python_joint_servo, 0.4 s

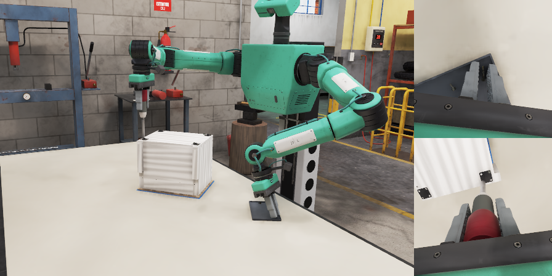R joints 94 17 -85 68 -89 97 -71, 710 -79 331, 0 0 -100, 85 52 -1, 36. L joints 65 59 -96 102 62 -87 160, 483 414 20, -13 35 -93, 94 33 0, 13. Torso joints 670. Base. Camera 1371 1210 559, -58 -78 -24, -80 60 2
right.servo_j([1.634, 0.303, -1.483, 1.179, -1.559, 1.697, -1.242])
right.gripper.move(0.036)
left.servo_j([1.127, 1.022, -1.681, 1.788, 1.080, -1.517, 2.798])
left.gripper.move(0.013)
torso.move(0.670)
base.move(0.000, 0.000, 0.000)

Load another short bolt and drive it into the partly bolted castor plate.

right.servo_j([1.629, 0.304, -1.483, 1.181, -1.559, 1.692, -1.242])
right.gripper.move(0.027)
left.servo_j([1.127, 1.022, -1.680, 1.787, 1.081, -1.516, 2.796])
left.gripper.move(0.007)
